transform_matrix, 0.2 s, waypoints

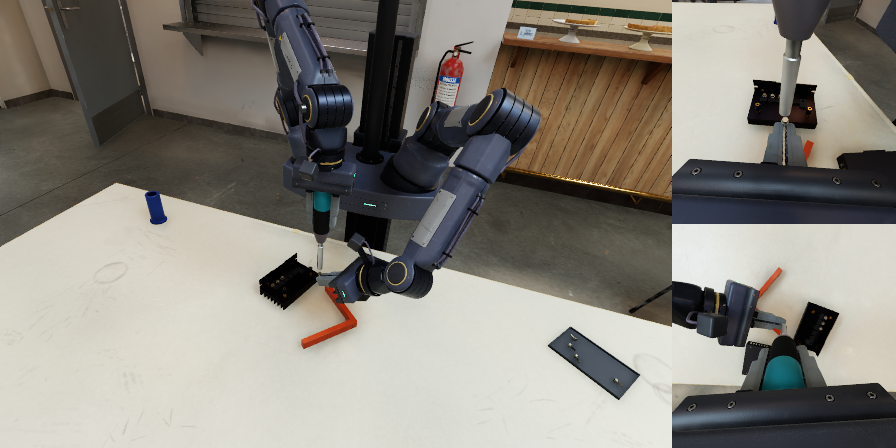R 461 21 1004, 3 1 -100, 13 -99 0, 33. L 466 34 847, -25 -81 -54, -95 30 0, 3. Base. Camera 1037 223 1420, -78 -24 -57, -33 94 6
right matrix: 0.991 0.129 0.026 0.461 0.129 -0.992 0.006 0.021 0.026 -0.003 -1.000 1.004; gripper: 0.033
left matrix: -0.161 -0.955 -0.249 0.466 -0.513 0.297 -0.806 0.034 0.843 -0.002 -0.538 0.847; gripper: 0.003
base: 0.000 0.000 0.000

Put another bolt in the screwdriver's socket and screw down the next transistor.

right matrix: 0.991 0.129 0.026 0.460 0.129 -0.992 0.006 0.021 0.026 -0.003 -1.000 0.995; gripper: 0.000
left matrix: -0.161 -0.955 -0.249 0.466 -0.513 0.297 -0.805 0.034 0.843 -0.002 -0.538 0.847; gripper: 0.000
